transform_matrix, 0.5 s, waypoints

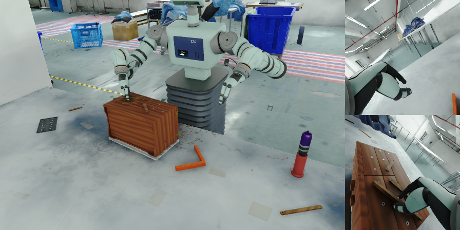R 562 -88 210, -7 12 -99, 86 51 0, 7, tips 13 26 105, 13 53 105, 6 37 60. L 605 400 316, 30 -24 -92, -95 -7 -29, 6, tips 13 -26 104, 13 -52 105, 5 -36 62. Base. Camera 1434 701 750, -74 -46 -49, -51 86 -4
right matrix: -0.501 0.863 -0.067 0.562 0.855 0.506 0.116 -0.088 0.134 0.001 -0.991 0.210; gripper: 0.007; thumb: 0.013 0.026 0.105; index: 0.013 0.053 0.105; middle: 0.006 0.037 0.060
left matrix: -0.002 -0.953 0.302 0.605 -0.968 -0.074 -0.239 0.400 0.250 -0.293 -0.923 0.316; gripper: 0.006; thumb: 0.013 -0.026 0.104; index: 0.013 -0.052 0.105; middle: 0.005 -0.036 0.062
base: 0.000 0.000 0.000

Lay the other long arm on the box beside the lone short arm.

right matrix: -0.501 0.863 -0.068 0.569 0.855 0.505 0.115 -0.082 0.134 0.000 -0.991 0.215; gripper: 0.006; middle: 0.006 0.036 0.062
left gripper: 0.005; index: 0.013 -0.052 0.106
